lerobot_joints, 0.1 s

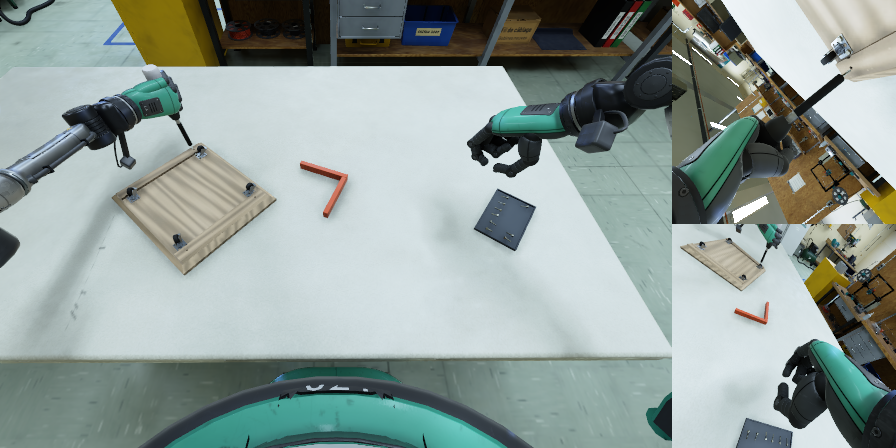R joints 21 53 -7 112 73 -78 -21, 469 -270 192, -1 0 -100, 71 71 0, 2, tips 17 35 106, 18 59 108, 6 43 74, -10 40 66, -22 39 60. L joints 61 41 -62 39 -8 28 -21, 758 407 167, 96 26 -10, -25 96 15, 0, tips 35 -64 102, 20 -37 68, 5 -36 68, -9 -32 64, -22 -31 61. Torso joints 281. Base. Head 0 52. Camera 112 0 562, 54 0 -84, 0 -100 0
{"right_j1.pos": 20.6, "right_j2.pos": 53.0, "right_j3.pos": -6.6, "right_j4.pos": 111.6, "right_j5.pos": 73.1, "right_j6.pos": -77.7, "right_j7.pos": -20.7, "right_grip.pos": 2, "right_thumb_x.pos": 17.1, "right_thumb_y.pos": 34.7, "right_thumb_z.pos": 106.2, "right_index_x.pos": 18.4, "right_index_y.pos": 59.4, "right_index_z.pos": 108.2, "right_middle_x.pos": 6.2, "right_middle_y.pos": 43.5, "right_middle_z.pos": 74.1, "right_ring_x.pos": -9.7, "right_ring_y.pos": 40.0, "right_ring_z.pos": 66.3, "right_little_x.pos": -21.5, "right_little_y.pos": 38.7, "right_little_z.pos": 60.0, "left_j1.pos": 61.3, "left_j2.pos": 41.1, "left_j3.pos": -62.5, "left_j4.pos": 38.6, "left_j5.pos": -7.7, "left_j6.pos": 27.9, "left_j7.pos": -21.3, "left_grip.pos": 0, "left_thumb_x.pos": 34.7, "left_thumb_y.pos": -63.6, "left_thumb_z.pos": 102.5, "left_index_x.pos": 19.9, "left_index_y.pos": -37.4, "left_index_z.pos": 68.0, "left_middle_x.pos": 5.0, "left_middle_y.pos": -35.9, "left_middle_z.pos": 68.1, "left_ring_x.pos": -9.2, "left_ring_y.pos": -32.2, "left_ring_z.pos": 63.5, "left_little_x.pos": -21.8, "left_little_y.pos": -30.7, "left_little_z.pos": 61.2, "t1.pos": 280.6, "forward.pos": 0.0, "left.pos": 0.0, "turn_left.pos": 0.0, "pan.pos": 0.1, "tilt.pos": 52.0}

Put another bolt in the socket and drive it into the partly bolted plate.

{"right_j1.pos": 20.5, "right_j2.pos": 53.1, "right_j3.pos": -6.5, "right_j4.pos": 111.7, "right_j5.pos": 73.1, "right_j6.pos": -77.7, "right_j7.pos": -20.7, "right_grip.pos": 1, "right_thumb_x.pos": 17.2, "right_thumb_y.pos": 34.5, "right_thumb_z.pos": 106.3, "right_index_x.pos": 17.5, "right_index_y.pos": 59.3, "right_index_z.pos": 108.2, "right_middle_x.pos": 6.3, "right_middle_y.pos": 44.3, "right_middle_z.pos": 73.9, "right_ring_x.pos": -9.7, "right_ring_y.pos": 40.5, "right_ring_z.pos": 65.7, "right_little_x.pos": -21.4, "right_little_y.pos": 38.7, "right_little_z.pos": 60.0, "left_j1.pos": 61.3, "left_j2.pos": 41.4, "left_j3.pos": -62.7, "left_j4.pos": 39.0, "left_j5.pos": -7.7, "left_j6.pos": 27.6, "left_j7.pos": -20.9, "left_grip.pos": 0, "left_thumb_x.pos": 34.5, "left_thumb_y.pos": -65.6, "left_thumb_z.pos": 102.3, "left_index_x.pos": 20.7, "left_index_y.pos": -45.5, "left_index_z.pos": 56.0, "left_middle_x.pos": 5.1, "left_middle_y.pos": -44.6, "left_middle_z.pos": 60.1, "left_ring_x.pos": -10.5, "left_ring_y.pos": -41.1, "left_ring_z.pos": 54.7, "left_little_x.pos": -21.5, "left_little_y.pos": -38.8, "left_little_z.pos": 49.1, "t1.pos": 280.7, "forward.pos": 0.0, "left.pos": -0.2, "turn_left.pos": 0.0, "pan.pos": 0.2, "tilt.pos": 52.0}
